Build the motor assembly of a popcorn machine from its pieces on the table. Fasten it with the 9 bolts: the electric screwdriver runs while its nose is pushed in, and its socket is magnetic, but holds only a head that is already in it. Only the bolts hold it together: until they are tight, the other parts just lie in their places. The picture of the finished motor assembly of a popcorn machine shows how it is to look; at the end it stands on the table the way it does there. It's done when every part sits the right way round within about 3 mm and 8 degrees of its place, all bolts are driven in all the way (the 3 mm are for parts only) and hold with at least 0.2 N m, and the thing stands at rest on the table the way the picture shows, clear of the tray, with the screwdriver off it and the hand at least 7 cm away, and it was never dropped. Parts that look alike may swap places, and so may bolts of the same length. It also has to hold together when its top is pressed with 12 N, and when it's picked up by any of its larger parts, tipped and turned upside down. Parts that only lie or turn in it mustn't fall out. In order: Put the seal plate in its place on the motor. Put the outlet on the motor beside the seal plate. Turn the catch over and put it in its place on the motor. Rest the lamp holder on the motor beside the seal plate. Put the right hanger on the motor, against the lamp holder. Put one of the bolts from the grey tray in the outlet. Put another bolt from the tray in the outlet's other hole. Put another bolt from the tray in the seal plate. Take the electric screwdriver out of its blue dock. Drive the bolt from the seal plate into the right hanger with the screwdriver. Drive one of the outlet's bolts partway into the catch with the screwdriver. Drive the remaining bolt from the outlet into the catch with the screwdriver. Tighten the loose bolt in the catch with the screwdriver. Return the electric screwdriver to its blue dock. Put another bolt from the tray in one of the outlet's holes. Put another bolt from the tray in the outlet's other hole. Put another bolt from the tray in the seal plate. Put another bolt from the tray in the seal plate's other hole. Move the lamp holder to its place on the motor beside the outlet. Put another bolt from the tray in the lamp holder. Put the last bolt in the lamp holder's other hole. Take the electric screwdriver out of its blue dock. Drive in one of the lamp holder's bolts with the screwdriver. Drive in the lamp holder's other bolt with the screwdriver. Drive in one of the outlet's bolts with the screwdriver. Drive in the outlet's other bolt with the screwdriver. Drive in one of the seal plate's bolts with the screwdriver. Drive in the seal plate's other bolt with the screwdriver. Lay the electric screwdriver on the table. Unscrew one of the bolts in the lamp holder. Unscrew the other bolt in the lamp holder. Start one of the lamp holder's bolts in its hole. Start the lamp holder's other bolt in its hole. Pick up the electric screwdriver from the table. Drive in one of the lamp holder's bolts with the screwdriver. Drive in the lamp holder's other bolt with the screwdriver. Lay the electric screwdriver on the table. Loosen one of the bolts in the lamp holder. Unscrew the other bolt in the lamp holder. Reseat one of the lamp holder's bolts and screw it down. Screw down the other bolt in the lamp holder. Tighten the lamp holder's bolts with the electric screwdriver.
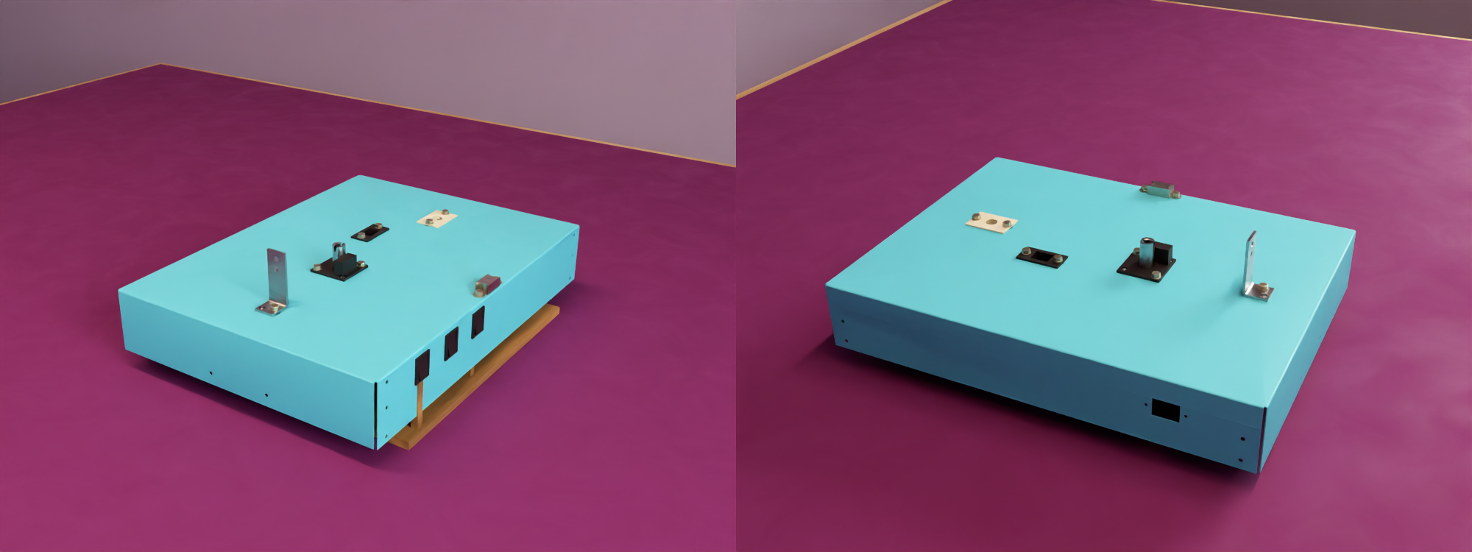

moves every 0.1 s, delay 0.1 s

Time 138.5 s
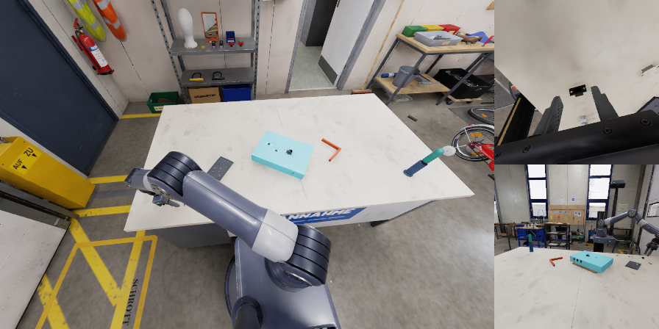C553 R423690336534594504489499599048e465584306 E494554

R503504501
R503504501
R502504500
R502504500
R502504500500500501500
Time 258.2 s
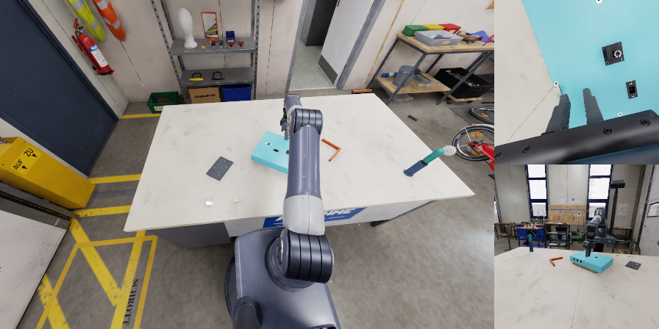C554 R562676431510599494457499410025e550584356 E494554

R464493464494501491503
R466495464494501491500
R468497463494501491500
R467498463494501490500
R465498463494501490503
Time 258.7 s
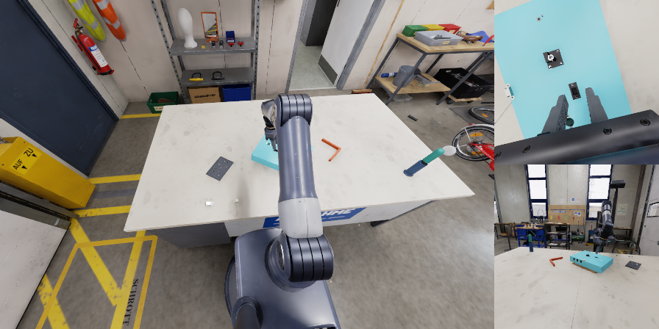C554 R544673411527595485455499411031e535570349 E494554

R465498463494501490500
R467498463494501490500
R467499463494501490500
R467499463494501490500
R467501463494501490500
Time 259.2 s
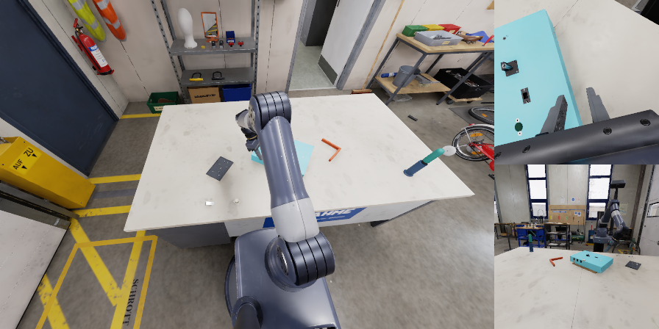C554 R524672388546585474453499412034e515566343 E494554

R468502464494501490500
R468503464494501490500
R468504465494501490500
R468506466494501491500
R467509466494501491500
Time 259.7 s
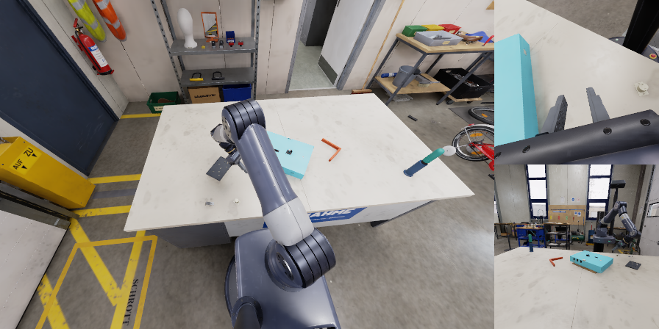C554 R508673371560572466452499412034e502571339 E494554

R469511466495501492500
R472513465495501492500
R475517467496501493500
R477521470497501494500
R483522476497501496500
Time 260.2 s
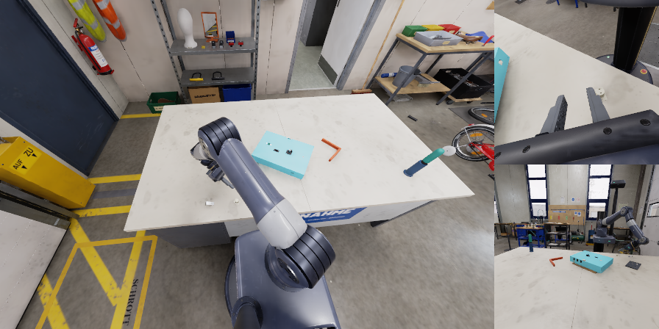C554 R490682350571557459451500413034e484585333 E494554

R491521483498501497500
R499517489499501498500
R506511493
R507505496
hold
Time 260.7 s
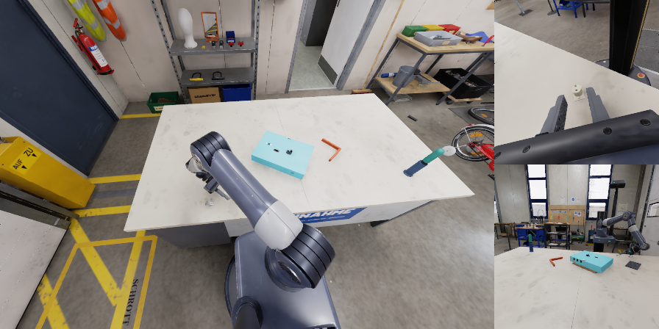C554 R488691343574552457450500414034e480592333 E494554

hold
hold
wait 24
R502500499
R504501498
R505502497
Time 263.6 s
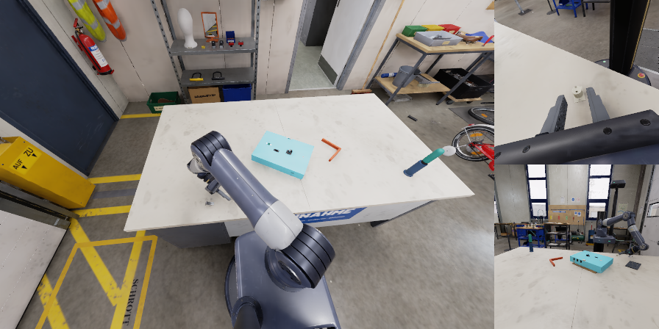C554 R488691343573552457449500414034e480592333 E494554

R505502497
R505503498
R505503498500499500500
R505503497
R505503497
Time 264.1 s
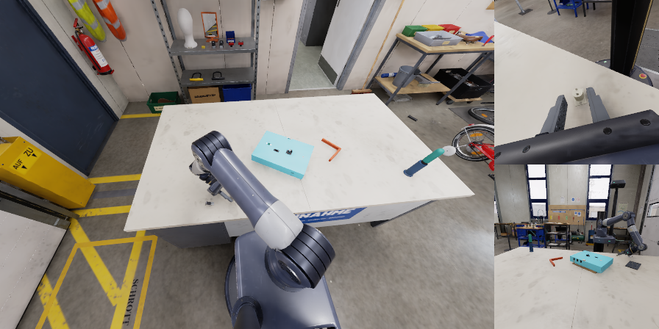C554 R491693342574552457450500413034e481592333 E494554

R505503498
R505503498
R504502497
R504502497
R503502498
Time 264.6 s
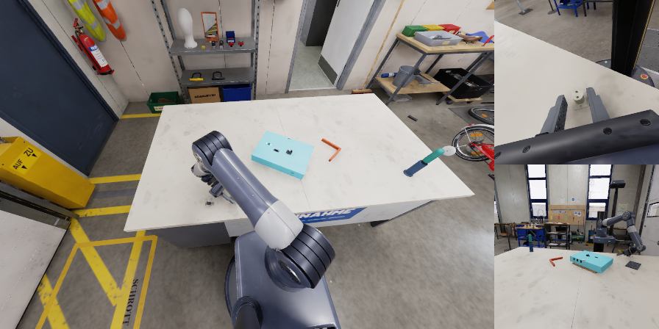C554 R493695341574552457450500413034e481592333 E494554

R503502498
R503502498
R503502498
R504502498
R504502498
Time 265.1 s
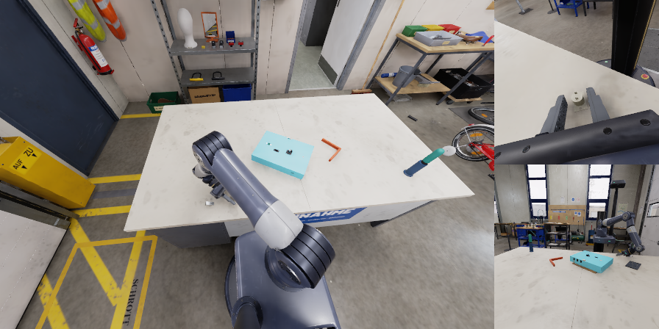C554 R494697340574552457450500413034e481593334 E494554

R503501498
hold
hold
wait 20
R501500499500500500494
hold
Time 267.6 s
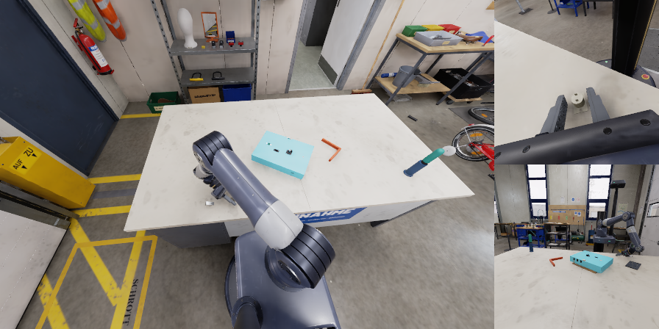C554 R495697340574552457450500413034e481593334 E494554

R501499500501500500494
R501499500501500500494
R501499499500500500494
R501500499500500501494
R500500499500500501494
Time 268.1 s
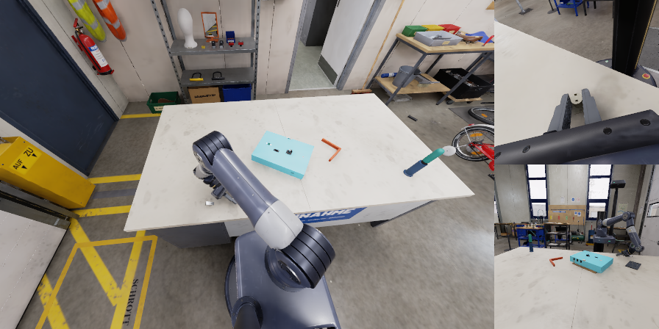C554 R495697340574553458450500413019e481593334 E494554

R500500500500500500500
hold
R501500500500500500494
hold
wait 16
R501495500501500501500
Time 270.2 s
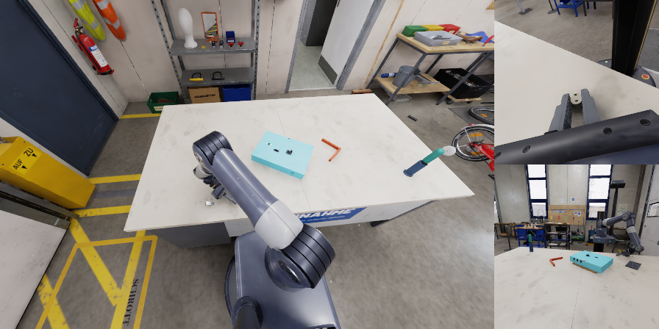C553 R495697340574552457450500413018e481593334 E494554

R502485500501501502500
R507476503503504505500
R515471508506509510500
R521471514509513514500
R524477517511516516500
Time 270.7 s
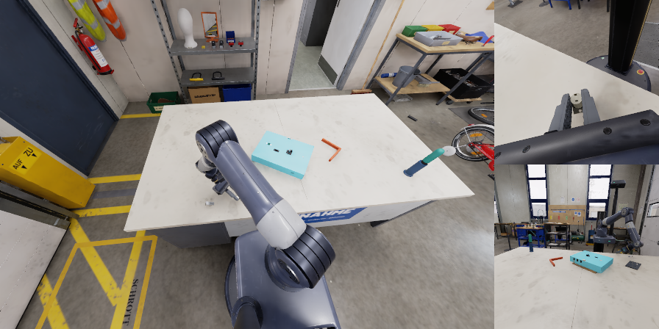C553 R499687343563563455442499418018e493574335 E494554

R525482519513518516500
R525487520515518515500
R526490520516518515500
R527491520516518514500
R528492521517518512500
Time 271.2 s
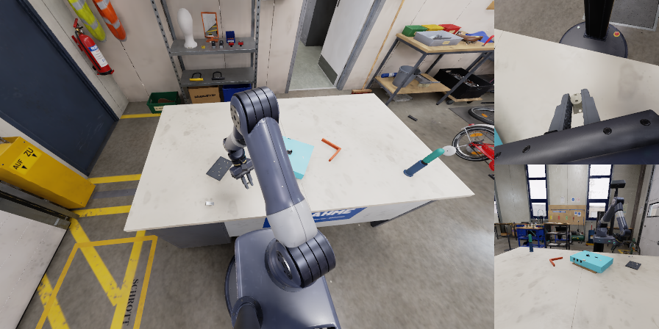C554 R511679352529586459421497439018e513557335 E494554

R527495522518517510500
R528496523519518509500
R530496523520518508500
R532496523520518506500
R531496523520518504500
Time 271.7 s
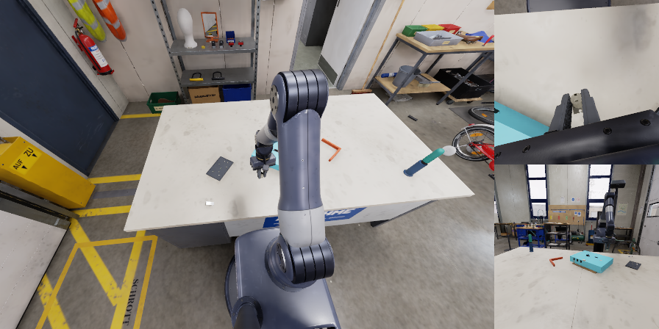C554 R528677367497600491404495472018e536545329 E494554

R533497524521519503500
R536497525522519502500
R538497525521518500500
R539498527521517498500
R541499530521517496500
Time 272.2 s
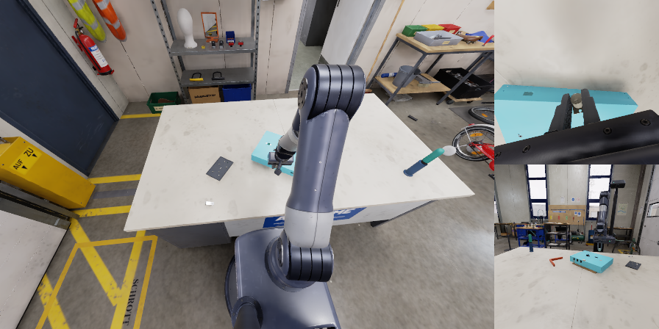C553 R547675382497595531400495505018e547543327 E494554

R546499531521517494500
R547499530520516493500
R545501527518515493500
R539503524515513493500
R532504520512510493500
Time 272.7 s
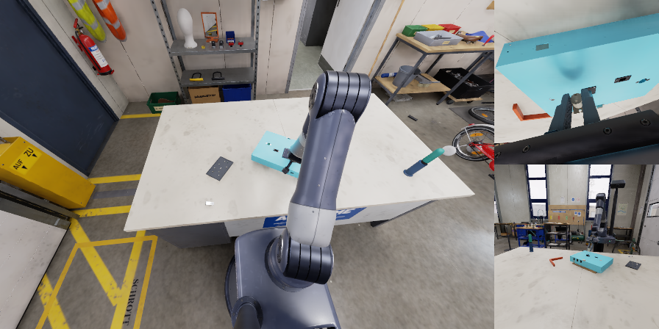C554 R571675398520577561406498534018e554552335 E494554

R523507514508507495500
R512511508505504497500
R504511503
R501505501
hold
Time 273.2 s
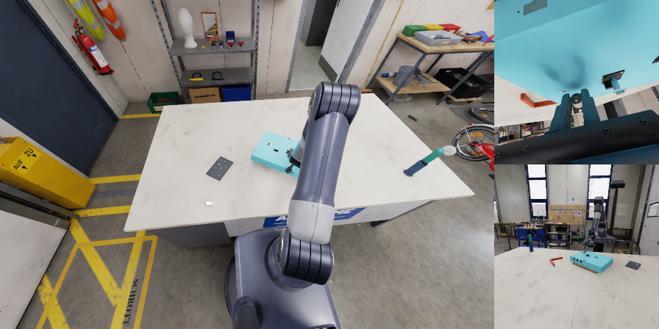C554 R580680404531568566409500543018e557559341 E494554

hold
hold
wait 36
R500501500
R500502501
R499502501
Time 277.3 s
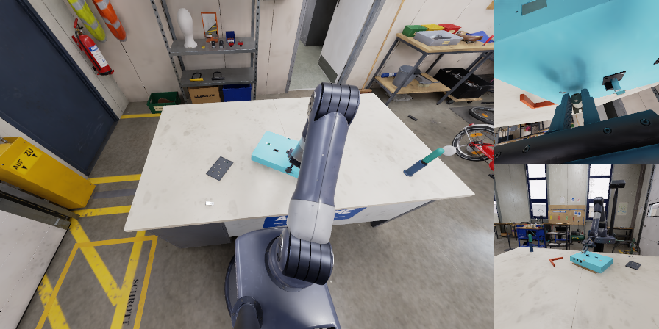C554 R580680404531568566409500542018e557559341 E494554

R499502500
R499502500
R500501500501499500500
R500501499
R500502499
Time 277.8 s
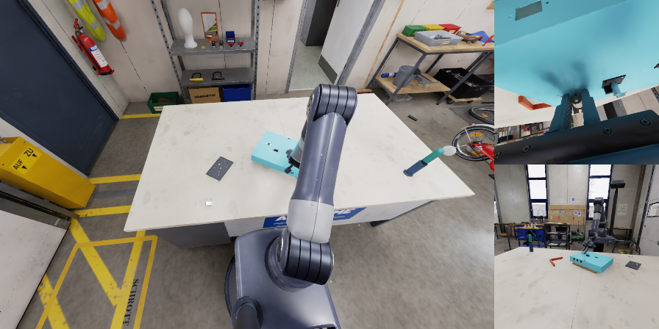C554 R579682405530568567409499542018e557560342 E494554

R500499499
hold
hold
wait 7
R500500499500500500514
hold
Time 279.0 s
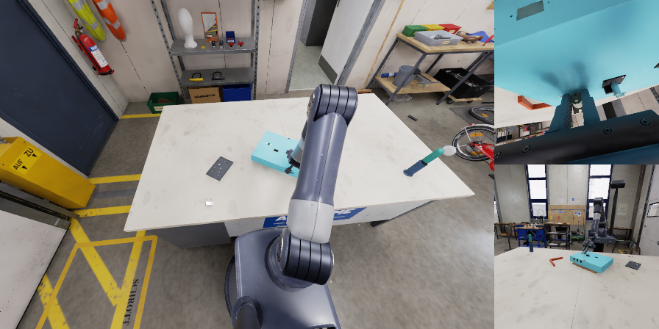C554 R579681405530568567409499542018e557560342 E494554

hold
hold
hold
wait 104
R501499499
R499493495
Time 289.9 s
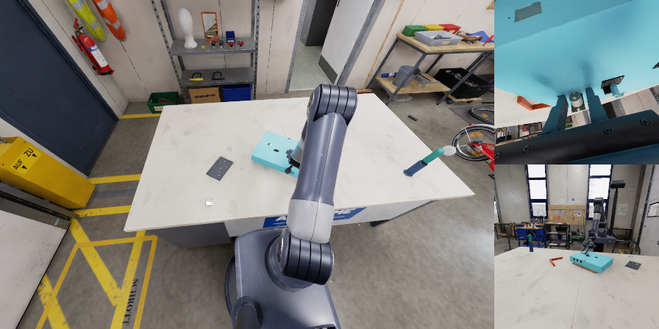C554 R579681405530568567409499541031e557560342 E494554

R496483490499501500500
R485483483497501504500
R471490478494502509500
R461494474492503513500
R456495473491504515500
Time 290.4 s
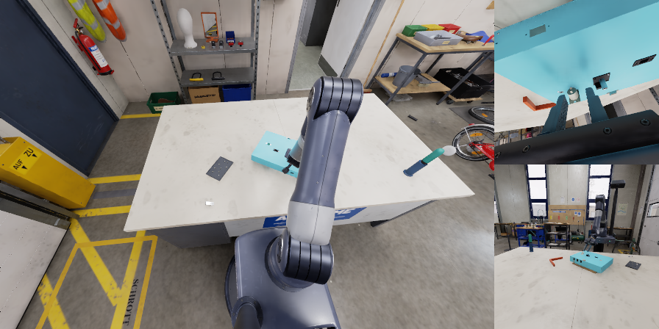C554 R570675397525574562410494544032e550550334 E494554

R453497472490505518500
R450498471489506520500
R458498475490505518500
R472498484494504513500
R481499488495503510500
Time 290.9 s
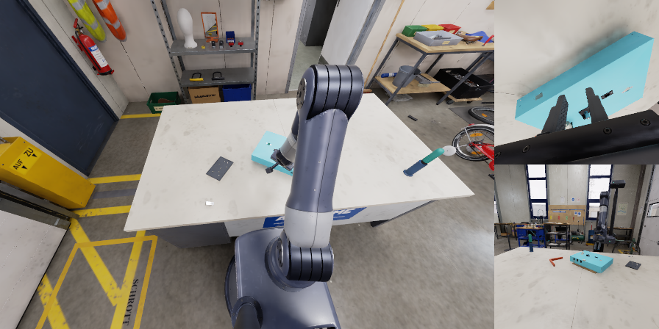C553 R547674383506588547419477554032e544543326 E494554

R483499489495503509500
R483499489495503508500
R479499486494504511500
R469500481491506517500
R461501477488507521500
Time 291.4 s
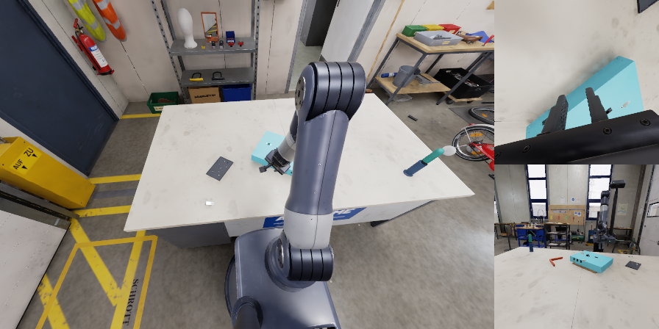C554 R537674376492592538428468562032e542540323 E494554

R458501475487508523500
R458500476487508523500
R458500477487508523500
R458501477486508523500
R459503477485508522500
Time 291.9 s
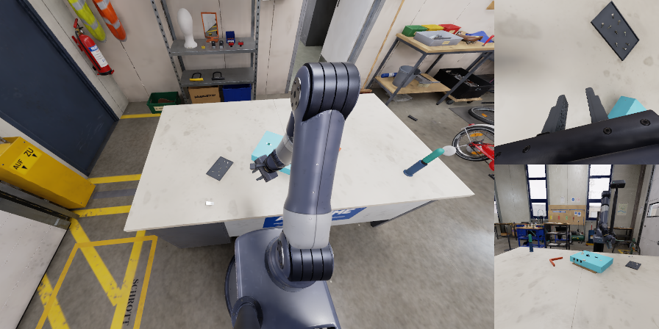C553 R512674361455588517457462582032e539543326 E494554

R459506476485508522500
R458508475484508522500
R456510475483507521500
R454512476483506520500
R456515477484505518500
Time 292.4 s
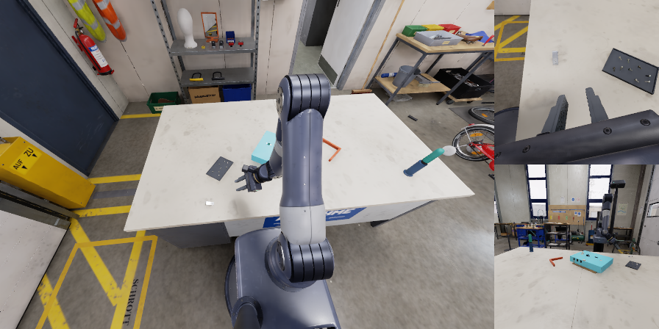C553 R488678348426567501483479596032e532557340 E494554

R463519479486504515500
R469521482488503512500
R475521485491501509500
R481519490495500505500
R485515494497500503500
